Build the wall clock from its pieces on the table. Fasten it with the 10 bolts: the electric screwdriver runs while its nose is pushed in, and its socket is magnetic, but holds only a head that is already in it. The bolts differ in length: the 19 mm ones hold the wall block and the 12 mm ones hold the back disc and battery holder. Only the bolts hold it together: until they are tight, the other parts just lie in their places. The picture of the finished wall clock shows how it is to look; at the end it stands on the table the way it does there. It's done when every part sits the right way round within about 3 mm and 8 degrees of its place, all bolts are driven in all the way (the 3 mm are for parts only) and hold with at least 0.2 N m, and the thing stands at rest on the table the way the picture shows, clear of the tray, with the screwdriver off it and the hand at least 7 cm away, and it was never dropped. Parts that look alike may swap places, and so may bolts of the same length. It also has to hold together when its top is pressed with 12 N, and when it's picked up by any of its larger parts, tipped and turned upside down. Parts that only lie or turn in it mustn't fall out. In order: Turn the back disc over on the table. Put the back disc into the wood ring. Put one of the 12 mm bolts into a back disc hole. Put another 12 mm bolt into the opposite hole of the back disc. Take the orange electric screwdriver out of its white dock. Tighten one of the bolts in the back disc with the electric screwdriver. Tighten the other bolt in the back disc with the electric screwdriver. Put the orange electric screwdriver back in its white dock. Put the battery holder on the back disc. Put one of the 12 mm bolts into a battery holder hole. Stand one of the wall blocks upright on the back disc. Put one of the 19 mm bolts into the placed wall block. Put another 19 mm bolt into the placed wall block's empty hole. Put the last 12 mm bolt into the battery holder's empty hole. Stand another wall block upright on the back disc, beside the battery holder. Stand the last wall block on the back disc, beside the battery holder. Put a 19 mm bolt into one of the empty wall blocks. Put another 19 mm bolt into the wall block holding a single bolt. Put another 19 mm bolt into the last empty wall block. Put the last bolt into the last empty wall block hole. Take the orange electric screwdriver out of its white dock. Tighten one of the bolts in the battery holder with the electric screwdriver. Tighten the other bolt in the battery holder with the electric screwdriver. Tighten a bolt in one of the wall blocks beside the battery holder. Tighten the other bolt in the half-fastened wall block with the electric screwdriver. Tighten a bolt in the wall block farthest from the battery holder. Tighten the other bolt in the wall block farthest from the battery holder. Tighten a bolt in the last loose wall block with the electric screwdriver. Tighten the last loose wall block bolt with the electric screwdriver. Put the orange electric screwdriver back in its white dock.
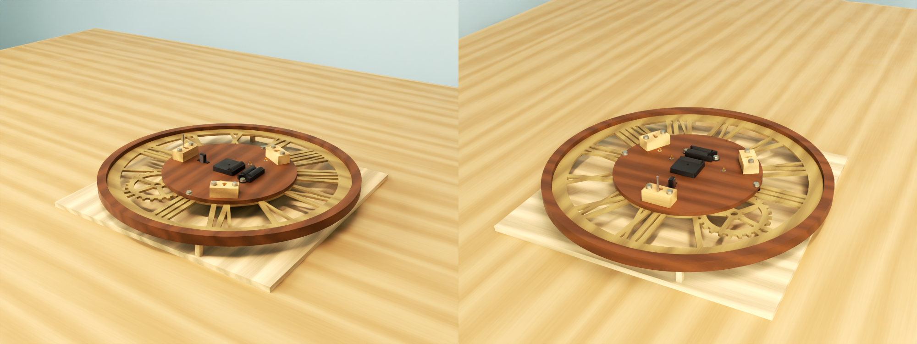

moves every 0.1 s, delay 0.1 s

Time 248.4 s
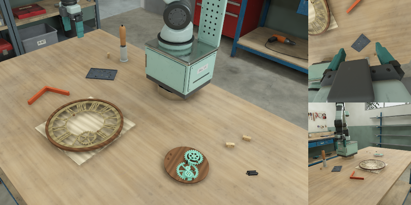C538 R415632545500600500430500571094e480524541

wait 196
R501500498
R503499496499500499500
R509499488497499497500
R518501477495498495500
R525503467493498493500
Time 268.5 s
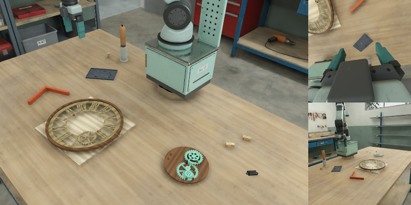C538 R418632541503600497429504570094e481524541

R529505462491497491500
R530508460491497491500
R531511460491497491500
R532512460491497490500
R532513459491497490500
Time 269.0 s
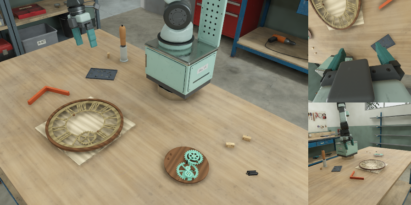C538 R435636520520596482428527564094e482523539

R532513459491497490500
R531513460491497490500
R532513460491497490500
R532513462492497490500
R532513460492497490500
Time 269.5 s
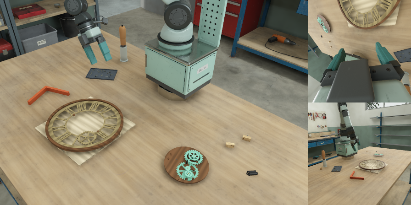C538 R453644498539587469432549554094e476527536

R530514459492497490500
R531515459491497490500
R531515460492498490500
R530515462492498490500
R530516463492497490500
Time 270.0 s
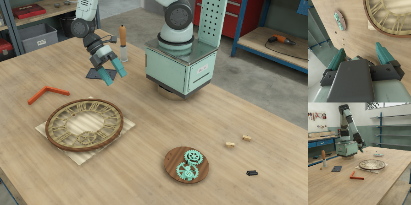C538 R471652477556573461441569542094e465537531

R530516462492497490500
R528514462493497490500
R530515461493498489500
R528515463493498490500
R528515463493497490500
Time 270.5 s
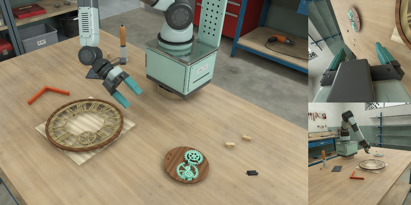C538 R488660456572554456455584529094e451555523

R528517462493497490500
R529518462493498489500
R528517463494498489500
R528517464494498490500
R529520465494498490500
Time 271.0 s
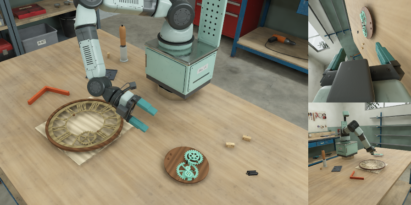C538 R504669436583532455472595516094e443581510

R525521469495498491500
R520520474495498492500
R514515482497499495500
R508509490498500497500
R503505495
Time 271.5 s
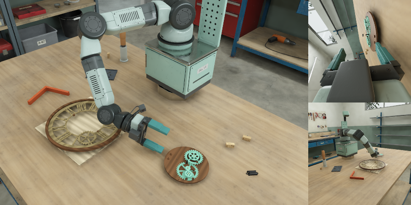C538 R516679423588517456485599508094e446605497

hold
hold
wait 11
R500501499
R501503497
R501506496500499500500
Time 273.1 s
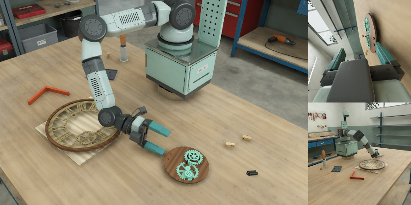C538 R516680422588516456486599507094e446608496

R501507495
R500507496
R500506498
R500504499
R500503500
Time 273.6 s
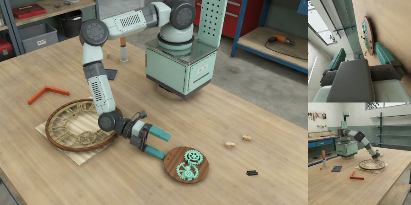C538 R517683420589516457486599507094e448611494

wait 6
R501502500
R502501499
R505501498
R508501496
R510501495
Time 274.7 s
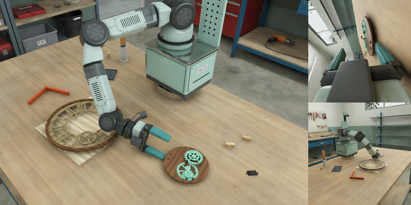C538 R517683419589516457486599507093e448611494

R511501495
R511501494
R511501495
R510501496
R507501497500500500460
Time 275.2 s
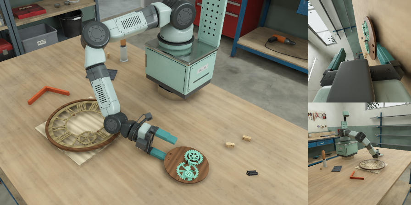C538 R522683417589516457485599507093e449612491

R504501498501500500460
R503500499501499501460
R501499500502500503460
R500499500503500505468
R500500499504500507500
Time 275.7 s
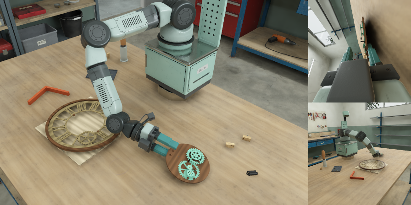C538 R524684416588521457482598510040e450610490

R501500499504500508467
R501500500504500508500
R501499500503500507500
R501499499502500505500
R501499499502500503500
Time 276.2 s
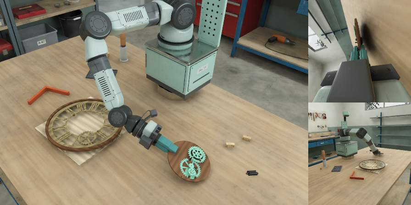C538 R525684416584535459469594516008e451601487

hold
hold
hold
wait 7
R500497500
R500494500
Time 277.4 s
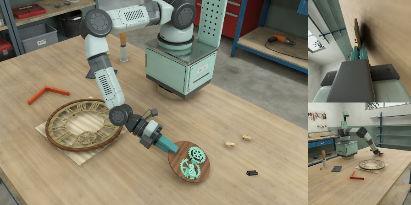C538 R525683416583537460467593517008e452599486

R500492500502501498500
R500491500505502497500
R500491501507503496500
R500492501509504495500
R499491500512506493500
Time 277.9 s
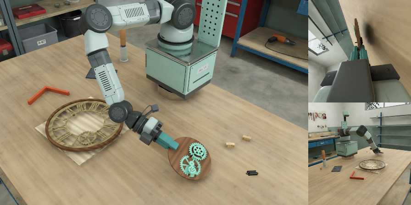C538 R525679416584537460472592526008e452595486

R500491500515506492500
R500492501515506491500
R500492500515507491500
R499492500515507492500
R499492500515506492500
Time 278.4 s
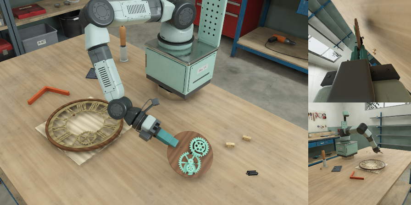C538 R524675416584536459490584554008e454589485

R500493500515507491500
R500493499515507491500
R500494500516506491500
R499494500515506492500
R499494500515507492500
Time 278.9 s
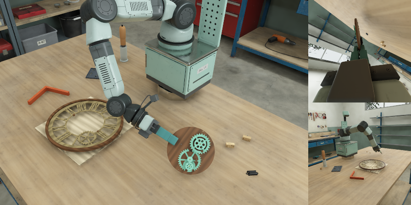C538 R524671416584536460509564576008e457583483

R500494500515507491500
R501495500515506491500
R500496500515506492500
R499497500515507492500
R500497501515506491500
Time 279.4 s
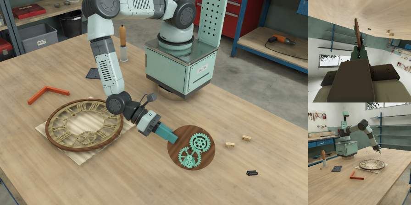C538 R524668416584535459526540588008e459579481

R500497501515506491500
R499498500515506492500
R499499500515506491500
R500499500515506491500
R500500500515506492500
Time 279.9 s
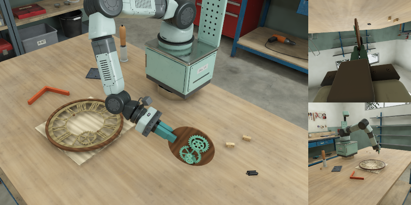C538 R523667416585533459542505591008e462577479

R500501500515506492500
R499502500515507491500
R499502500516507491500
R500502500515506491500
R500502500515506491500
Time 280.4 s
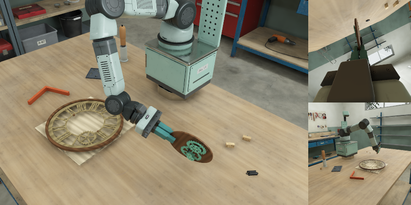C538 R523668416585533459551471581008e463576477

R499504500515505492500
R499505500515505492500
R500505500515506491500
R500506500516506491500
R500506500516506492500
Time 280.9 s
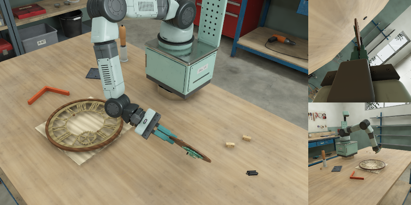C538 R523671416585531459552442562008e465578475

R500506500515506491500
R500507501515506491500
R500508501516506491500
R500508501516506492500
R499508501515505492500
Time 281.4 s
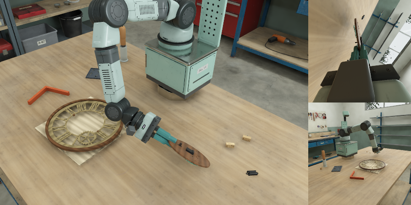C538 R523675417586531458546419535008e466581472

R499508500515505491500
R500509499515506491500
R500509500516506492500
R500509500515505492500
R500508500513505493500
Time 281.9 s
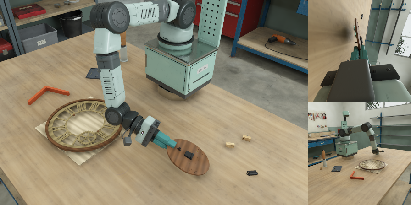C538 R523679417586530458535406504008e468585470

R499509500511504494500
R499509500508503495500
R500509500505502497500
R500508500
R500508500501500499500
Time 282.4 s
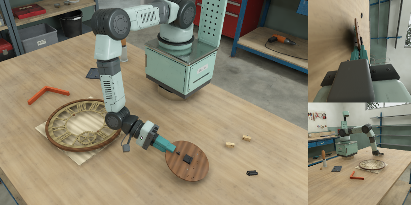C538 R523684417586530458527405487008e468589469

R500507500
R500506500
hold
R500501500
hold
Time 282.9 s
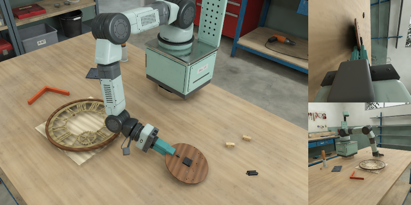C538 R522687417586530458526404487008e468593468

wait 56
R500500500500500500532
hold
hold
hold
hold
hold
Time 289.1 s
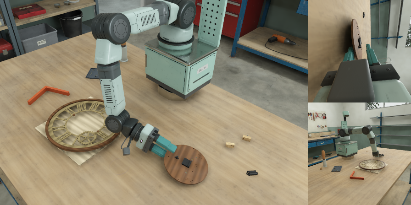C538 R522687417586530458526404487040e468593468

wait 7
R499500501
R497500501
R492500504
R488499507
R485497508
R483495509
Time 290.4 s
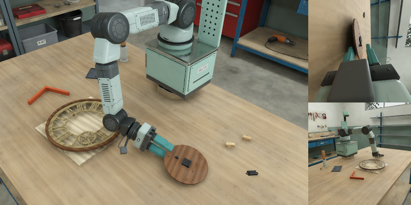C538 R519687418586529458526404487040e467592469

R485488507
R491481505501498501500
R497479503502495503500
R502480500503492505500
R506484499505489507500
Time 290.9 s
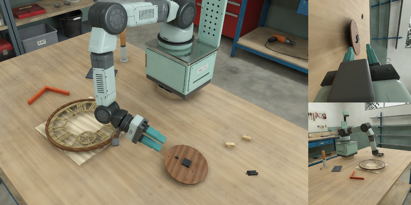C538 R513680421587532461529405486040e466584472

R508489499505487509500
R509493499505486510500
R509496499505486510500
R508498499504486510500
R508499499503486511500
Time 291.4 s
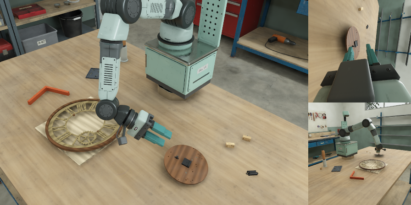C538 R517674421586549485547413487040e479573465

R508499499503486511500
R508499499502486511500
R507500498502486511500
R507501497502485511500
R507501497501485511500
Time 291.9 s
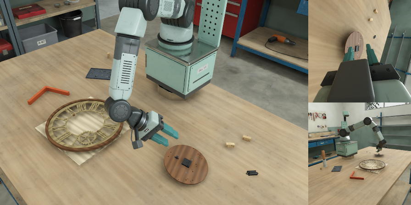C538 R521673420575566509566425499040e494568459

R506501498500486511500
R506501498499486511500
R506501497499485511500
R506501496499485511500
R506502497498486511500
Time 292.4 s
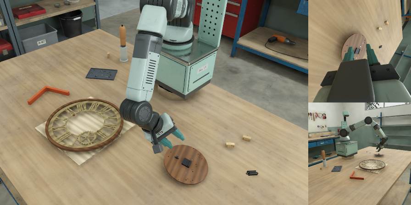C538 R525674419555579527578440519040e508566455

R506503497497486511500
R506503497497485510500
R505503496497485510500
R505503495496485510500
R505503495495485510500
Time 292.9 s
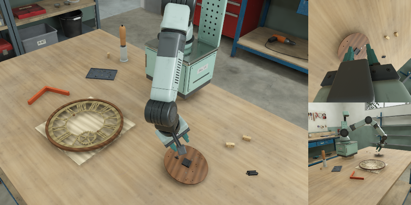C538 R528675417529589534579457544040e522564453

R505503495495486509500
R506504495495486509500
R506505495494485509500
R506505495494485509500
R505506494494486508500
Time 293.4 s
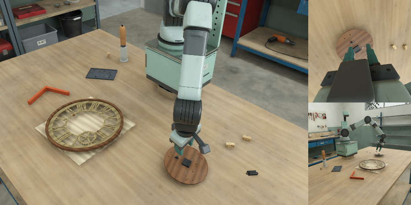C538 R531677415507595530571474566040e536563454

R506508494493485507500
R506510494493485507500
R506511494493487507500
R505512495494490505500
R503509497496493503500
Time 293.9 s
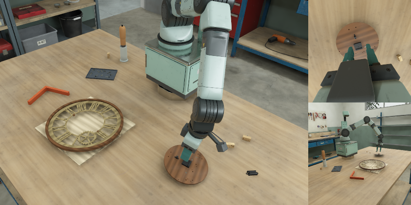C538 R534682411485598515550494586040e547563456

R501506498498496502500
R500503499
hold
hold
hold
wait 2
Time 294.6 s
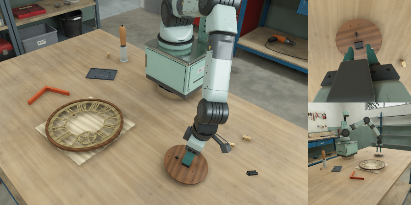C538 R535685410481598510544499590040e551564456

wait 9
R500501500
R499503500
R496507500
R495510500
R496510501
R497508501
